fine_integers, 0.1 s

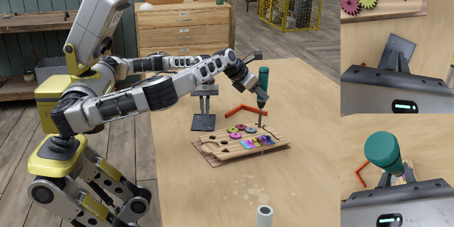R 652 20 202, 66 26 -71, 36 -93 -1, 33. L 456 173 55, 4 -36 -93, -99 -10 0, 8. Base. Camera 447 -1137 691, -9 90 -43, 100 8 -4
65235,2024,20226,-27278,-5021,-11316,3299,45625,17310,5489,21265,-19240,4007,794,0,0,0

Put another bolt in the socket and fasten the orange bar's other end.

65661,1621,18827,-27375,-4792,-11357,138,45281,17483,4838,22200,-20093,2369,897,0,2,2
